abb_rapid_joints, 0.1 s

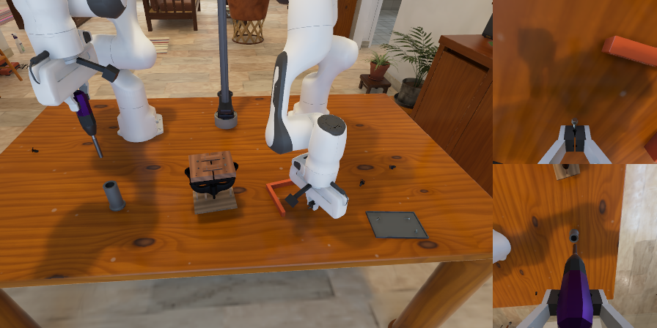R joints -14 -25 16 139 8 64 -87, 479 -335 359, 0 1 -100, 99 -10 0, 32. L joints 41 29 -23 136 34 20 106, 533 253 30, 0 0 -100, -88 -48 0, 2. Camera 1118 3 669, -78 6 -63, 7 100 1
T_ROB_R: MoveAbsJ [-14.2,-24.7,15.7,139.2,7.8,64.4,-87.2], vmax, fine, tool0;
T_ROB_R: g_MoveTo 32.1;
T_ROB_L: MoveAbsJ [40.8,28.8,-23.0,136.2,34.0,20.3,106.5], vmax, fine, tool0;
T_ROB_L: g_MoveTo 1.6;

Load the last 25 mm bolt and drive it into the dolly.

T_ROB_R: MoveAbsJ [-14.2,-24.8,15.8,139.2,7.7,64.5,-87.1], vmax, fine, tool0;
T_ROB_R: g_MoveTo 23.4;
T_ROB_L: MoveAbsJ [40.9,28.7,-23.2,136.1,33.7,20.5,106.7], vmax, fine, tool0;
T_ROB_L: g_MoveTo 0.0;
